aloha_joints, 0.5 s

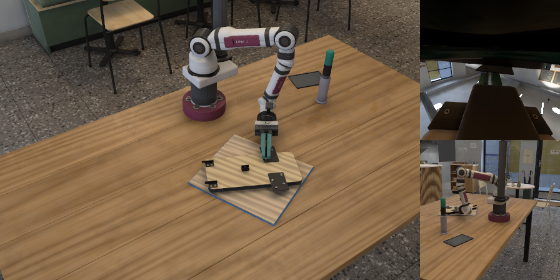R joints -37 70 125 -138 102 -14, 386 -3 47, 76 -62 -16, 64 77 6, 6. Camera 1183 -754 1045, -63 42 -65, 55 83 0
[-0.641, 1.225, 2.178, -2.404, 1.788, -0.244, 0.07]

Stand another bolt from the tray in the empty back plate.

[-0.648, 1.238, 2.172, -2.397, 1.788, -0.236, 0.01]
